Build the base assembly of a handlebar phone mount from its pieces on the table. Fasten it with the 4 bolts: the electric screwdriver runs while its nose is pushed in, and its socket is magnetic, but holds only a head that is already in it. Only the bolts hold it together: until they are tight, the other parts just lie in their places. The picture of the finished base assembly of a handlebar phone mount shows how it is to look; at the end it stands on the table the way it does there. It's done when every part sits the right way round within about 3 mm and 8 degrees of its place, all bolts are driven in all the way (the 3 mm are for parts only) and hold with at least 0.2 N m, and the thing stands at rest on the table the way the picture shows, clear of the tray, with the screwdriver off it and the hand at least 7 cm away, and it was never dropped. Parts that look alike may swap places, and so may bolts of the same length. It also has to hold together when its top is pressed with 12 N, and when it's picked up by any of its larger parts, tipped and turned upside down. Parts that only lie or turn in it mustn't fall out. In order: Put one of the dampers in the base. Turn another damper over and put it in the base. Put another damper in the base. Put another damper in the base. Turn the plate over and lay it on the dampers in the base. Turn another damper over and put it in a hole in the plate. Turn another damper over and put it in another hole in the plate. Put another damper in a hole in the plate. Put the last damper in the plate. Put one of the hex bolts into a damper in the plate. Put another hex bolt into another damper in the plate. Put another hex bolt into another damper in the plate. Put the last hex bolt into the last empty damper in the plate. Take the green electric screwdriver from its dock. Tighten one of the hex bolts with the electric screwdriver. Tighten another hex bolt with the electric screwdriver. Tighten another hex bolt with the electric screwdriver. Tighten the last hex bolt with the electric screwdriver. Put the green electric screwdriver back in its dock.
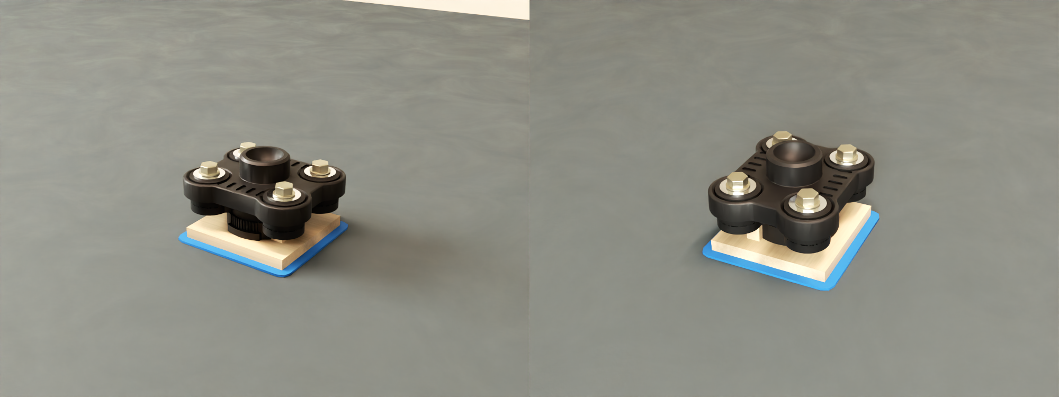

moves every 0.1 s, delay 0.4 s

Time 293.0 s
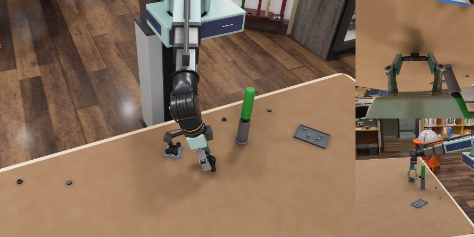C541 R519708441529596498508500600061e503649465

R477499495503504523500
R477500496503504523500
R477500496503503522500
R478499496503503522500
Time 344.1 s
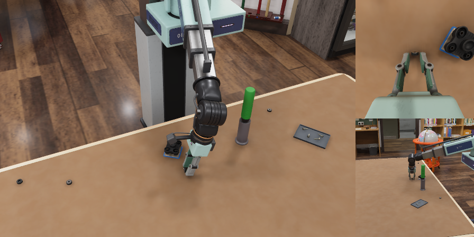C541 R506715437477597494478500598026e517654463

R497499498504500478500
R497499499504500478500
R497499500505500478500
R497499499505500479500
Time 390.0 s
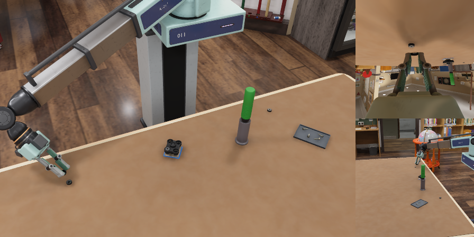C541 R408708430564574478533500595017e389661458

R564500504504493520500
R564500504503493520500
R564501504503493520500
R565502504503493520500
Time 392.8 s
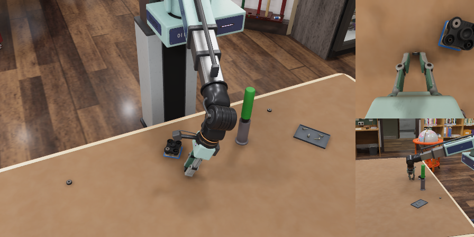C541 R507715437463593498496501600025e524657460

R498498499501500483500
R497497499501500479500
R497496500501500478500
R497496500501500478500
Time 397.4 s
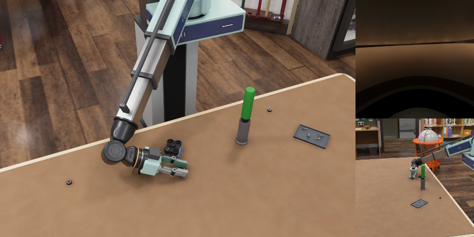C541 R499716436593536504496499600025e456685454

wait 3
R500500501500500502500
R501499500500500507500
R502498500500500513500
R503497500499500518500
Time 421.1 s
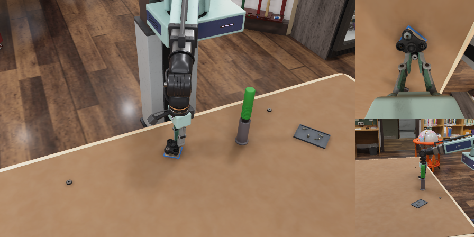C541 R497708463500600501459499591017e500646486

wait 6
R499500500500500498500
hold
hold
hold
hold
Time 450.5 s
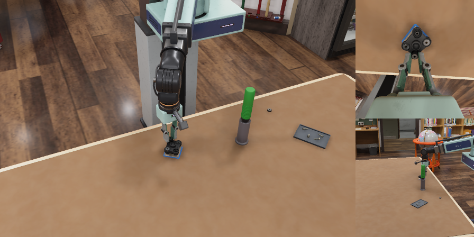C541 R489707463500600501414501449017e493645489

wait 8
R500501500500500500515
R500501500500500500507
hold
R500500500
hold
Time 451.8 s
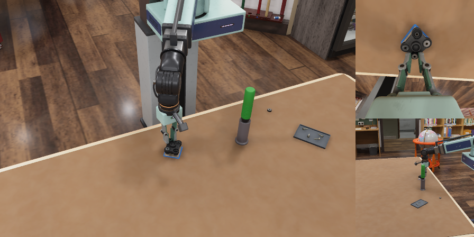C541 R489708463500600501414500449017e493646489

hold
hold
hold
hold
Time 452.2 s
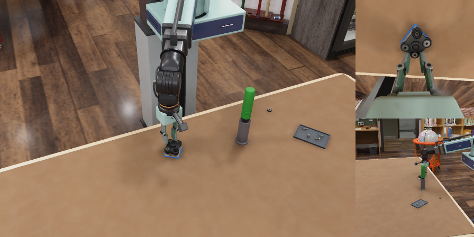C541 R489708463500600501414500449024e493646489

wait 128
R500497500
R500492500
R499482500
R499469500
R498457499
R499448500
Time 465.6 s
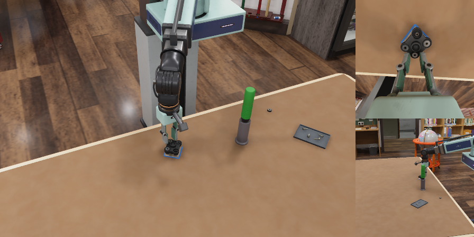C541 R489708463500600501414500449024e493646489

R499443499
R501441499
R501443499
R501447500
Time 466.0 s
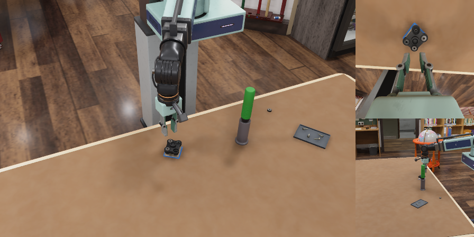C541 R488697463500600501414500449024e493638489

R500457501
R500469501
R499482500
R500491500
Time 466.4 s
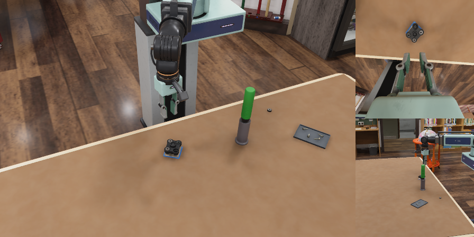C541 R489676463500600500414500450024e493622489

hold
hold
hold
hold
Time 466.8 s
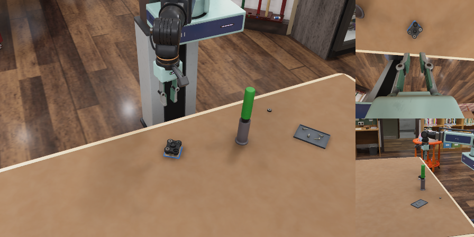C541 R488666463500600500414500450024e493612490

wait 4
B500502500
B500508500
R500500500 B500516500
B500525500
B500534500
B500541500
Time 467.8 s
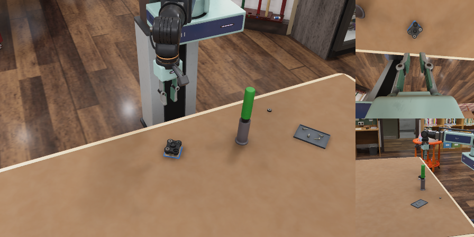C541 R489665463500600501414501450024e493612490

B500548499
B500553499
B501558500
B501563500
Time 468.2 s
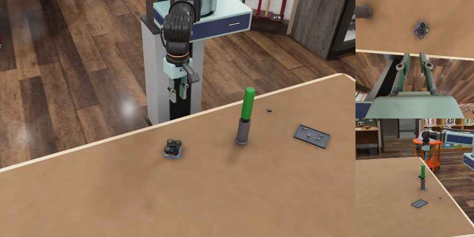C541 R496665466500600501414501450024e503612494

B500567500
B500568499
B500569499
B500569500
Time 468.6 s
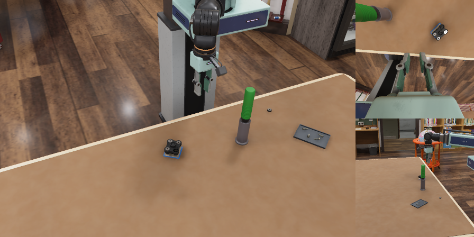C541 R519665476500600501414501450024e524612502

B500569500
B500566500
B500563499
B500559499
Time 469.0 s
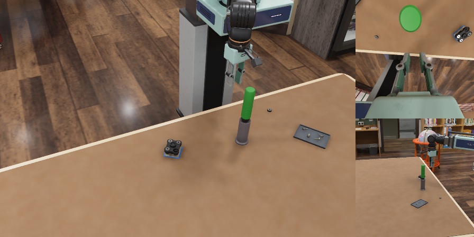C541 R546665488500600501413500450024e551612514

B500554500
B500547500
B500540500
B500533500
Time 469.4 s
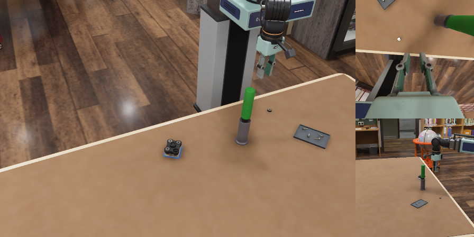C541 R573665499500600501413500450024e578612526

B500526500
B500518500
B500509500
hold
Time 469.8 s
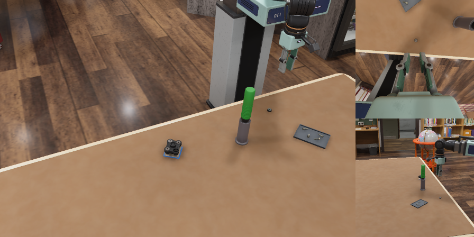C541 R593665508500600501413500450024e598612534

hold
hold
hold
hold
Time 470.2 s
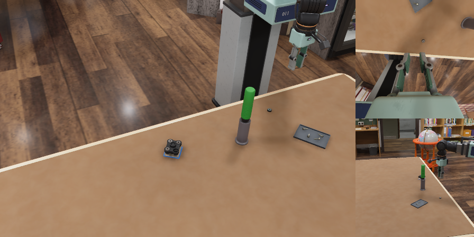C541 R601665511500600500413500450024e605612538

hold
hold
hold
hold
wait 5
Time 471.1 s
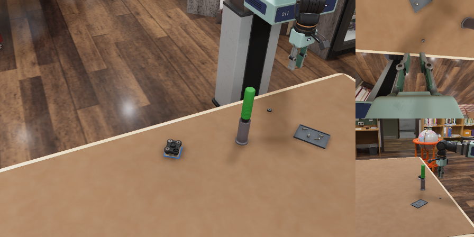C541 R600665511500600501413500450024e605612538

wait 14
R500500500500500500504
R498505500
R496511500
R493524500
R489536499
R486548500
R483555500
R482558501
R482557502
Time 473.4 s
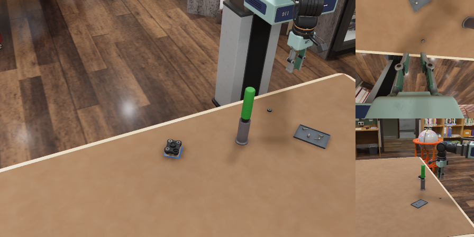C541 R599669511500600501413500450028e604615538

R483555501
R483552501500499500500
R486542501
R490529501
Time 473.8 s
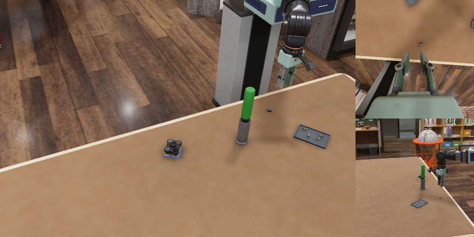C541 R594687511501600501413501450028e600629537

R494515501
hold
hold
hold
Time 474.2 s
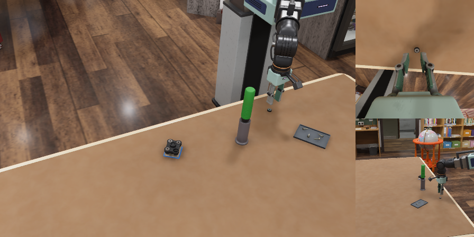C541 R588706511501600501414501449028e595644536

hold
hold
hold
hold
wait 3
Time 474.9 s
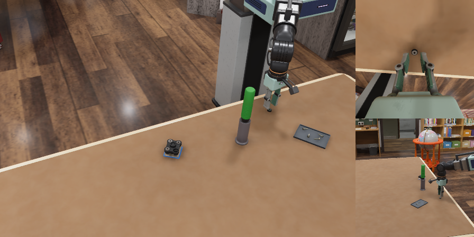C541 R586710512501600501414501449028e593648536

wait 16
R501502500
R501504499
R502507499
R502510498
R502511498
R502510499
R501508499
R501505500
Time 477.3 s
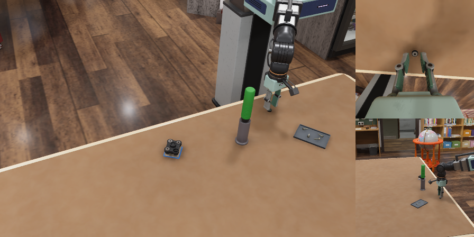C541 R587711511501600501414501449028e594649536

hold
R500501500
R500500500500500500494
hold
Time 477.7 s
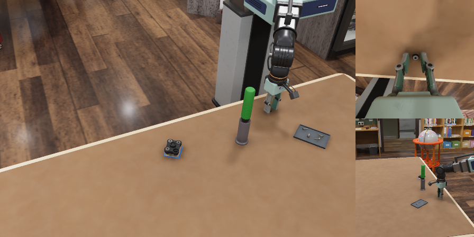C541 R588715511501600501414501449028e594652536

hold
hold
R500500500500500500495
hold
hold
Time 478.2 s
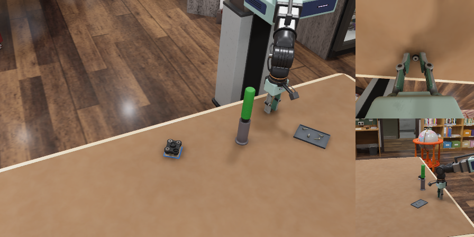C541 R588715511501600501414501449021e594652536

hold
hold
R500501499
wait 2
R500502500
hold
R500501500500500500494
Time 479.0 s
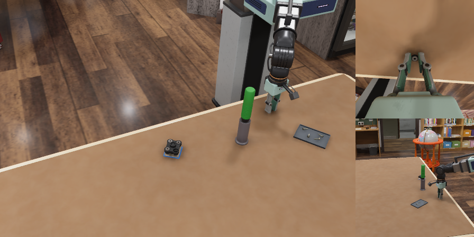C541 R588715511501600501414501449018e594652535

R500501500
hold
hold
hold
hold
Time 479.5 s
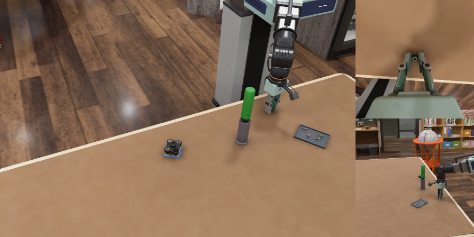C541 R588715511501600501414501449017e594652535

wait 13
R500497500
R500491500
R500477501
R500462501
R500449501
R499443499
R495440495
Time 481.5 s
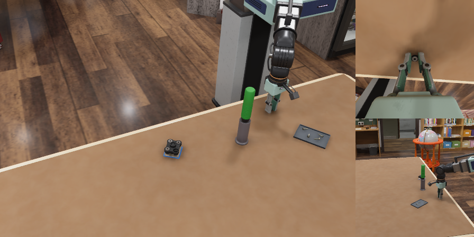C541 R588714511501600501414501449017e594651535

R488439490
R477444484
R466454477
R456467471
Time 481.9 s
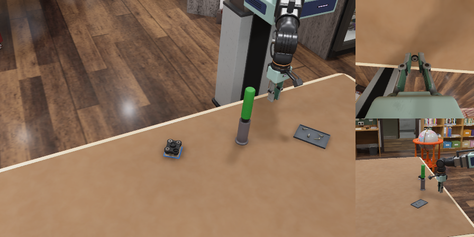C541 R588698511501600501414501449017e594638536

R450480467500500501500
R446490466
R445496465
R444498464
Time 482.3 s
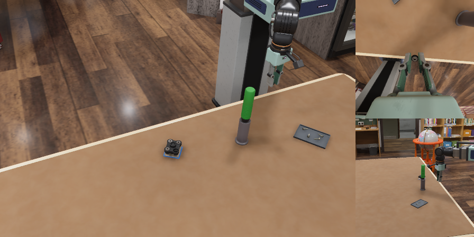C541 R581679506501600501414501449017e589623532

R443499463
R443499463
R445499463
R446499464
